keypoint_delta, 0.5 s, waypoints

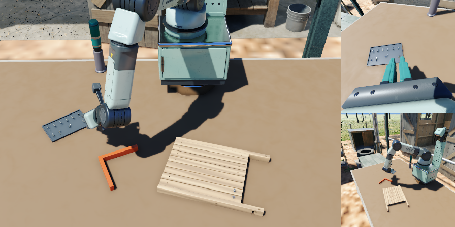R -276 840 918, -51 59 62, 77 0 64, 13. Camera 915, 0 67 74, 100 0 0

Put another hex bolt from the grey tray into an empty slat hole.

R446548533492475512492475512
